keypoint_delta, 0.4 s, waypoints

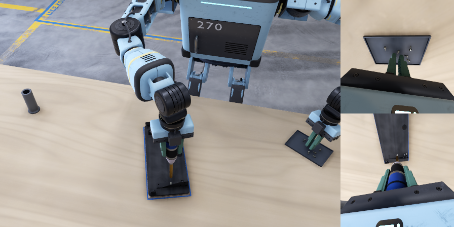R 8 759 575, 0 100 0, 98 0 22, 35. L 522 933 734, -22 97 -13, 52 0 -86, 8. Base. Camera 959, 0 72 69, 100 -1 0

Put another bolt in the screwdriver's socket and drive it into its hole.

R500499500510500503490500498 L501506501505500491495500508 B500500500
